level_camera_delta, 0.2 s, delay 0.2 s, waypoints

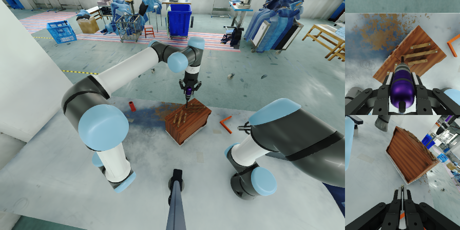R 463 667 393, -86 44 25, 0 -50 86, 2. L 104 495 562, -1 100 -1, 99 1 -14, 35. Camera 856, 0 80 60, 100 0 0

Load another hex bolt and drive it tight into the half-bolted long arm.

R432477517480512523498 L500505500500500500490
